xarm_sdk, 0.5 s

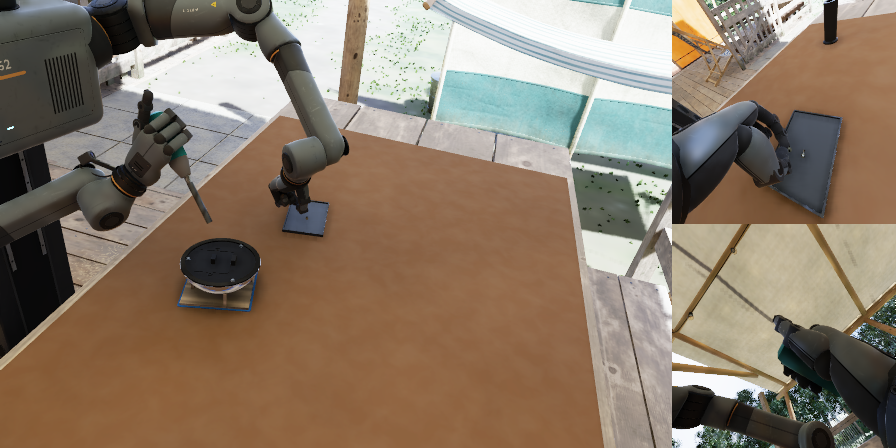R 392 88 1071, 13 92 36, 60 -36 72, 0, tips 71 93 78, 24 42 92, 6 32 80, -12 33 78. L 503 334 793, 18 21 -96, 93 -36 10, 0, tips 17 -39 107, 24 -50 109, 6 -44 66, -13 -42 58. Base. Camera 1050 -610 1478, -36 76 -55, 87 48 10
right.set_servo_cartesian([391.7, 87.9, 1070.9, 63.3, -36.7, -171.4])
right.set_gripper_position(0)
right.move_thumb(71.1, 93.2, 78.3)
right.move_index(23.9, 41.7, 91.6)
right.move_middle(5.6, 31.7, 80.1)
right.move_ring(-12.2, 33.2, 77.6)
left.set_servo_cartesian([502.8, 333.6, 792.9, 174.3, -15.3, 70.3])
left.set_gripper_position(0)
left.move_thumb(17.2, -39.0, 107.3)
left.move_index(24.2, -50.3, 109.2)
left.move_middle(5.6, -44.1, 65.5)
left.move_ring(-13.4, -42.0, 58.0)
base.move(0.0, 0.0, 0.0)

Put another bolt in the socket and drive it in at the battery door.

right.set_servo_cartesian([387.7, 88.9, 1109.3, 77.4, -35.2, -163.3])
right.move_thumb(66.1, 95.3, 78.8)
right.move_index(24.0, 40.7, 84.3)
right.move_middle(5.6, 32.5, 74.2)
right.move_ring(-12.3, 32.8, 73.2)
left.set_servo_cartesian([512.5, 295.1, 847.2, 167.4, -17.3, 90.2])
left.move_thumb(18.3, -41.4, 106.3)
left.move_index(24.3, -47.6, 107.2)
left.move_middle(5.6, -44.1, 65.9)
left.move_ring(-13.2, -41.2, 58.6)
